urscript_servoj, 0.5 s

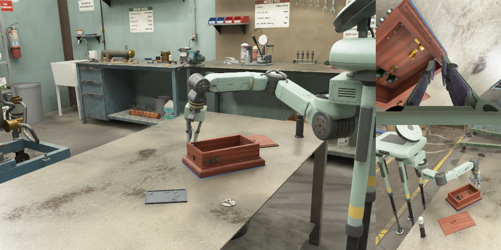R joints 38 106 -84 99 -87 92 -48, 770 97 895, 23 -10 -97, 92 36 18, 14. Torso joints 582. Base. Camera -55 1309 1359, 55 -79 -27, -82 -57 -3
servoj([0.6574, 1.8511, -1.4667, 1.7309, -1.5256, 1.6073, -0.8428])
rq_move(225)
set_torso([0.582])
set_base([0.000, 0.000, 0.0000])

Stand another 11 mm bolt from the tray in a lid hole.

servoj([0.6407, 1.9120, -1.5346, 1.9196, -1.7639, 1.6033, 0.1653])
